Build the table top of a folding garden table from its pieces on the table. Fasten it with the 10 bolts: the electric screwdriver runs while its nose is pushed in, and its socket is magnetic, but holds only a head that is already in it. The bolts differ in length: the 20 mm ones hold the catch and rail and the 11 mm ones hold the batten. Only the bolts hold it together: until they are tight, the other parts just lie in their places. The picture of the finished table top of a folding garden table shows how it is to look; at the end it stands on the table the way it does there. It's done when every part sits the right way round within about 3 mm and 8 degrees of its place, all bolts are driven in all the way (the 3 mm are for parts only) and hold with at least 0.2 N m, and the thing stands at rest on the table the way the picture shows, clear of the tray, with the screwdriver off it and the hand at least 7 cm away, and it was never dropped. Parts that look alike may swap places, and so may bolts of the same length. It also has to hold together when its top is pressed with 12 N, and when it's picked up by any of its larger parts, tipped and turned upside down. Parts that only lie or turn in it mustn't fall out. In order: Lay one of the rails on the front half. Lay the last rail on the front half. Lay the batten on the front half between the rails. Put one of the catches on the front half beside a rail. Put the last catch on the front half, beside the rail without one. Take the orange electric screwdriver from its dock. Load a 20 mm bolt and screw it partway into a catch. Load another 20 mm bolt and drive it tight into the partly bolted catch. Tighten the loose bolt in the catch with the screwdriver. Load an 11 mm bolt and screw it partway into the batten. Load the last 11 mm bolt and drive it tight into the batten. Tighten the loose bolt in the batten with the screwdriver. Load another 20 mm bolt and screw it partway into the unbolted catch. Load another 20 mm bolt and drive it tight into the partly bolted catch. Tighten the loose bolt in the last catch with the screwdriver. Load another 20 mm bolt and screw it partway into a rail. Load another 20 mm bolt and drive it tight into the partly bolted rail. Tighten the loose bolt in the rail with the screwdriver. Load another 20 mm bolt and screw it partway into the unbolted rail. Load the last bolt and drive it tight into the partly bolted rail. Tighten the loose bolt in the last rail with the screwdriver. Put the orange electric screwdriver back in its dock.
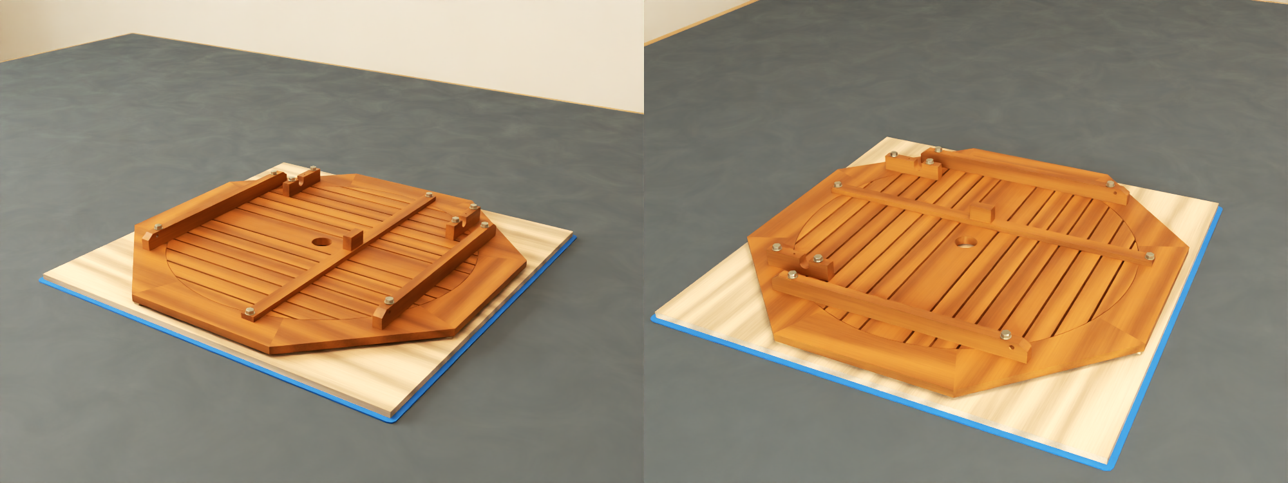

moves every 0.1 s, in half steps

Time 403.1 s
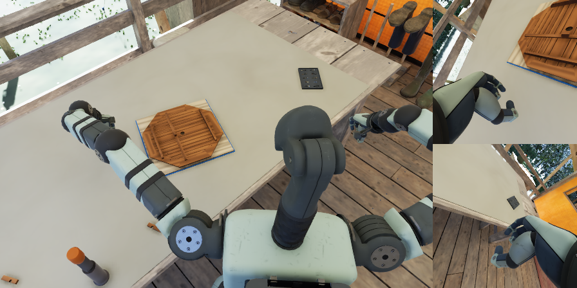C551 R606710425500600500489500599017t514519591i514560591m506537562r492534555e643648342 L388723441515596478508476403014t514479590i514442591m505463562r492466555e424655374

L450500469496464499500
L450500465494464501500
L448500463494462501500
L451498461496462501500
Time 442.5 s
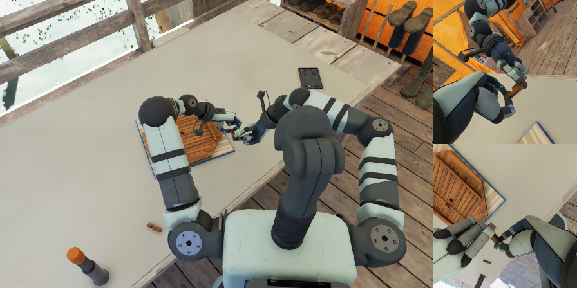C551 R505711425405518476518598505000t513530604i514546606m505537555r492536548e598667390 L502712434531595495407529476003t514473591i515452591m505462553r492464547e456635382

Lt500501500i500499500
hold
Lt500501500i500499500
Lt500501500i500499500
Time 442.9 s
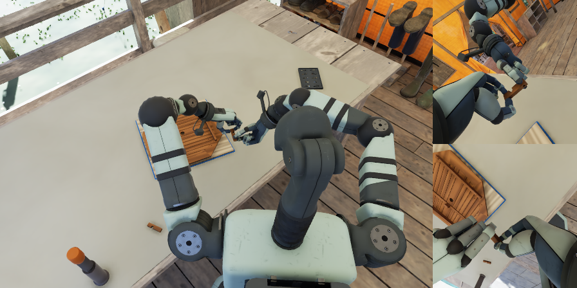C551 R505711425405518476518598505000t513530604i514546606m505537555r492536548e598667390 L502712434531595495407529476005t514474591i515450592m505462553r492464547e456635382

Lt500505500i499495499
Lt500508499i499491499m500501504r500501504
Lt500507500m500500505r500502505
Lt500503500i499495500m500500506r500502506
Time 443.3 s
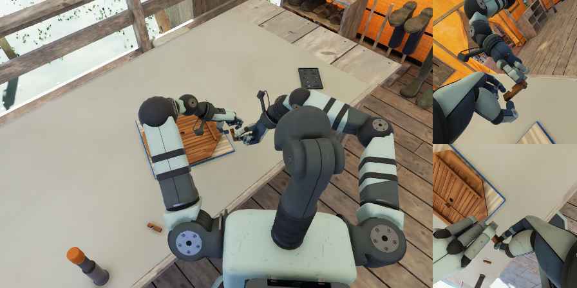C551 R505711425405518476518598505000t513530604i514546606m505537555r492536548e598667390 L502712434531595495407529476015t514481590i514442591m505463556r492465550e456635382

Lm500500505r500501505
Lm500501504
L501496496m500501503r500500502
L499488496
